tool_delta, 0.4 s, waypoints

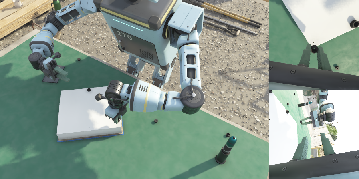R -342 855 819, 83 0 -55, 0 -100 0, 33. L -81 951 630, 0 100 0, 55 0 84, 18. Base. Camera 1819, 0 76 65, 100 0 0

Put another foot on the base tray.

R500500500 L501500525500500500482 B500500500
